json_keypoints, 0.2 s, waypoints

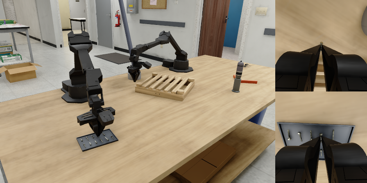R 515 -609 15, -1 1 -100, 8 100 0, 2. L 123 -91 36, 0 0 -100, -41 91 0, 2. Camera 1199 -961 512, -71 59 -37, 64 77 0
{"right": {"points": [516.8, -609.2, 135.0, 514.6, -619.3, 15.0, 516.4, -597.7, 15.1]}, "left": {"points": [123.2, -90.4, 155.5, 118.3, -80.8, 35.5, 127.2, -100.6, 35.5]}}

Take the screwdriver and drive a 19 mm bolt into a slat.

{"right": {"points": [516.4, -609.6, 135.1, 514.3, -619.0, 15.1, 516.1, -598.6, 15.2]}, "left": {"points": [122.0, -92.4, 146.6, 117.5, -84.4, 26.5, 125.7, -102.7, 26.7]}}
